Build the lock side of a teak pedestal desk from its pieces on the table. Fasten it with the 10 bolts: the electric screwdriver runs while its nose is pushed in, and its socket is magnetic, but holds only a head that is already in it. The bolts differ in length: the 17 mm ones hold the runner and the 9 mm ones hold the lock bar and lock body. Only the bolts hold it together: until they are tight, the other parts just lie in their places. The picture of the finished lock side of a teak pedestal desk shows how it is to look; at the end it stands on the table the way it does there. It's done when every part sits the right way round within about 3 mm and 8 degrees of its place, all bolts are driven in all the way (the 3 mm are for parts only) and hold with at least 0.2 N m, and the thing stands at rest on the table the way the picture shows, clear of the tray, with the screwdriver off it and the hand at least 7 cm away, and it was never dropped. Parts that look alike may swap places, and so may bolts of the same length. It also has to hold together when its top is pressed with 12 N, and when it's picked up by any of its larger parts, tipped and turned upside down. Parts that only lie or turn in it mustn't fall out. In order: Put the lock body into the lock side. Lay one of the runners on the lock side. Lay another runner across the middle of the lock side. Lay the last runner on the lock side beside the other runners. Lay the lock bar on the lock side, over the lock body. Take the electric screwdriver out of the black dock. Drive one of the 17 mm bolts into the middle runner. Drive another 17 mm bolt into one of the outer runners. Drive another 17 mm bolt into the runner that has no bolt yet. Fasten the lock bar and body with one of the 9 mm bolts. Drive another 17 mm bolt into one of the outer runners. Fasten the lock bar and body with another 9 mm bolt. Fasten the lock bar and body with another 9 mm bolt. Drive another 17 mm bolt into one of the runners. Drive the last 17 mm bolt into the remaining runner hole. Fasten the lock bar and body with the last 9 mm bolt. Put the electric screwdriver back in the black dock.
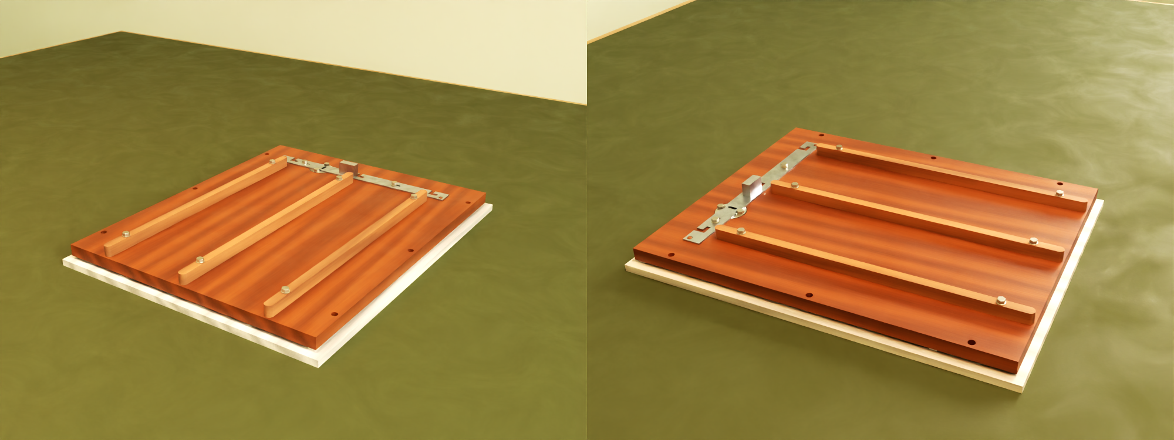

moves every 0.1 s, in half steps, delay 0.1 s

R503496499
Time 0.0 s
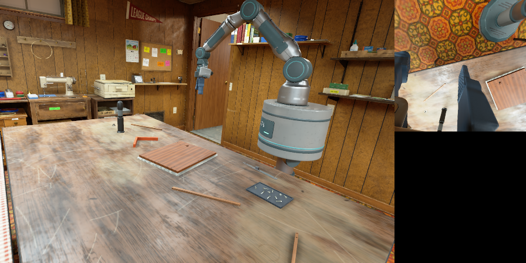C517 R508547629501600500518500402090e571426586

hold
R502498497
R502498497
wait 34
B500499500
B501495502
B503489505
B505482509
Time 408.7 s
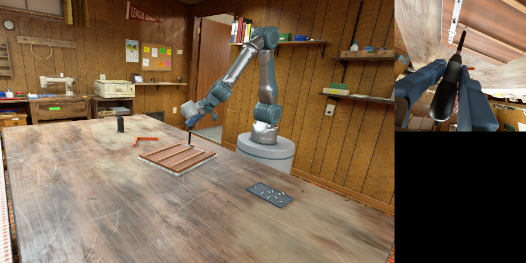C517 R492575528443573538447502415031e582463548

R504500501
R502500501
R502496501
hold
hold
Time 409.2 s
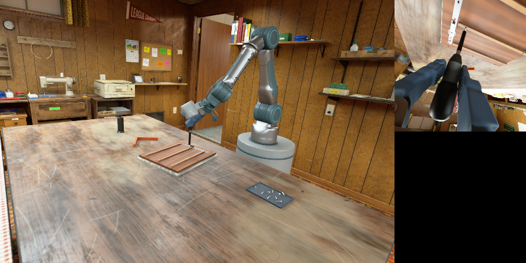C517 R492576528443573538447502415031e582463548

hold
hold
hold
hold
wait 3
R503498499
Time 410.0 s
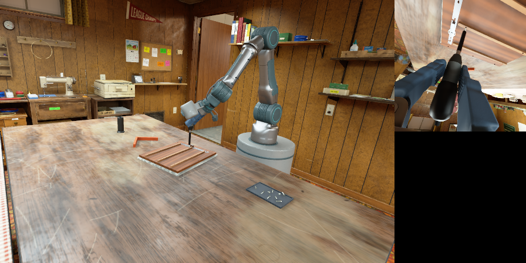C517 R492576528443573538447502415031e582463548

hold
R506498499
R506500499
R506498499
hold
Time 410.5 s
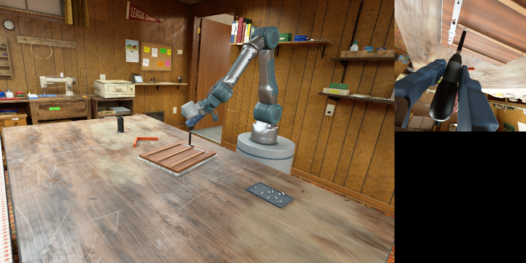C517 R493576528443573538447502415031e583463548

hold
hold
hold
R500498500
hold
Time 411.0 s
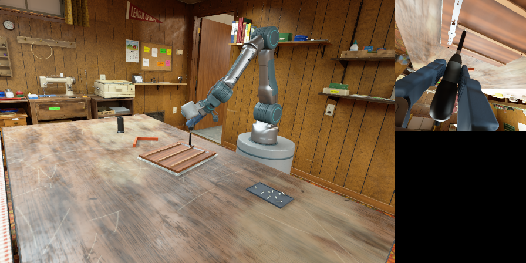C517 R493576528443573538447502415031e582463548

R499498502
R501498503
hold
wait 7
R503498502
R502500501
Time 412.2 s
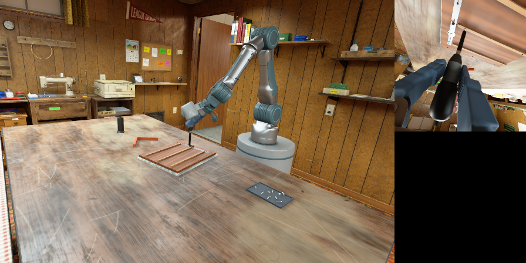C517 R492576528443573538447502415031e582463547

R502500501
R502500501
R502500501
R502500501
R502500501
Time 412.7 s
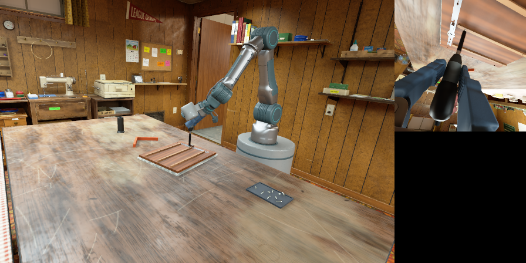C517 R492577528443573538447502415031e581464547

R502500501
R502500501
R502500501
R502500501
R502496501
hold
